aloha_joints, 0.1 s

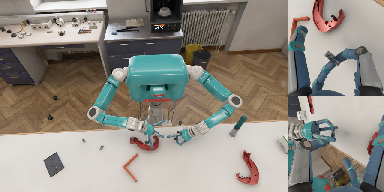R joints 56 41 -50 109 -91 56 21, 419 -2 941, 0 78 -62, -71 -44 -55, 49, tips 0 -32 123, 97 0 108, 0 31 123, -97 0 108. L joints 52 57 -60 109 -84 51 -129, 419 114 854, 0 -67 -74, -100 -1 1, 6, tips 0 10 109, 75 0 122, 0 -9 109, -75 0 122. Torso joints 411. Base. Camera 962 -74 1930, -67 -2 -74, 1 100 -4
[0.916, 0.987, -1.056, 1.908, -1.458, 0.884, -2.247, 0.04, 0.000, 0.010, 0.109, 0.075, 0.000, 0.122, 0.000, -0.009, 0.109, -0.075, 0.000, 0.122, 0.969, 0.707, -0.866, 1.907, -1.594, 0.975, 0.364, 0.39, 0.000, -0.032, 0.123, 0.097, 0.000, 0.108, 0.000, 0.031, 0.123, -0.097, 0.000, 0.108, 0.411, 0.000, 0.000, 0.000]

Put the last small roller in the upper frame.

[0.900, 0.968, -1.045, 1.907, -1.450, 0.857, -2.263, 0.00, 0.000, -0.002, 0.100, 0.076, 0.000, 0.121, 0.000, 0.008, 0.094, -0.075, 0.000, 0.122, 0.971, 0.620, -0.914, 1.858, -1.668, 0.930, 0.384, 0.39, 0.000, -0.031, 0.123, 0.096, 0.000, 0.109, 0.000, 0.032, 0.123, -0.096, 0.000, 0.108, 0.411, 0.000, 0.000, 0.000]
